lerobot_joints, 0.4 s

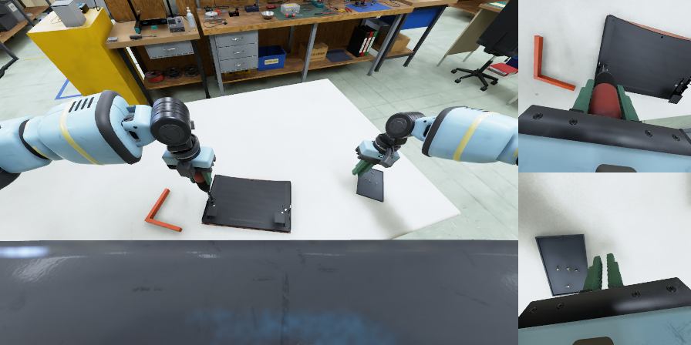R joints 107 53 -114 80 107 -64 31, 508 -364 838, -9 20 -98, 19 97 18, 10. L joints 102 43 -91 116 83 -87 67, 421 170 929, -2 0 -100, -11 -99 1, 36. Torso joints 459. Base. Head 0 56. Camera 152 0 1363, 56 0 -83, 0 -100 0
{"right_j1.pos": 107.3, "right_j2.pos": 53.2, "right_j3.pos": -113.8, "right_j4.pos": 80.3, "right_j5.pos": 106.8, "right_j6.pos": -64.3, "right_j7.pos": 31.3, "right_grip.pos": 9, "left_j1.pos": 101.7, "left_j2.pos": 42.7, "left_j3.pos": -90.9, "left_j4.pos": 115.8, "left_j5.pos": 82.6, "left_j6.pos": -87.0, "left_j7.pos": 67.1, "left_grip.pos": 33, "t1.pos": 458.9, "forward.pos": 0.0, "left.pos": 0.0, "turn_left.pos": 0.0, "pan.pos": -0.1, "tilt.pos": 56.0}

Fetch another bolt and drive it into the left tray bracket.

{"right_j1.pos": 106.4, "right_j2.pos": 52.4, "right_j3.pos": -115.3, "right_j4.pos": 73.5, "right_j5.pos": 97.6, "right_j6.pos": -62.7, "right_j7.pos": 16.6, "right_grip.pos": 9, "left_j1.pos": 101.9, "left_j2.pos": 42.7, "left_j3.pos": -90.7, "left_j4.pos": 115.9, "left_j5.pos": 82.8, "left_j6.pos": -87.2, "left_j7.pos": 67.1, "left_grip.pos": 0, "t1.pos": 458.4, "forward.pos": -0.2, "left.pos": 0.2, "turn_left.pos": 0.0, "pan.pos": -0.1, "tilt.pos": 56.0}
